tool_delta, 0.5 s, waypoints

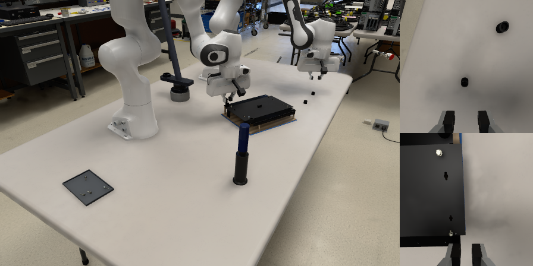R 119 512 1149, 0 100 1, -89 0 -46, 13. L 597 518 1430, 0 100 0, -100 0 5, 29. Camera 1375, 0 51 86, 100 1 0

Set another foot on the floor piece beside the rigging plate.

R599569493500500500500 L590552527501500469500
